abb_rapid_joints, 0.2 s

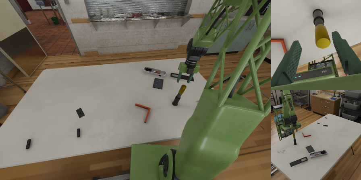R joints 13 17 130 -2 38 -8, 561 -123 248, -8 0 -100, -6 -100 0, 60. Torso joints 587. Base. Head 2 48. Camera 19 197 747, 67 2 -74, 3 -100 0
MoveAbsJ [13.2,17.3,130.0,-2.2,37.8,-8.4], vmax, fine, tool0;
g_MoveTo 60.1;
Set_torso [586.9];
Set_base [0.0,0.0,0.0];
Set_head [1.9,47.9];

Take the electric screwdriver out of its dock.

MoveAbsJ [14.6,14.7,131.4,-2.6,41.1,-10.6], vmax, fine, tool0;
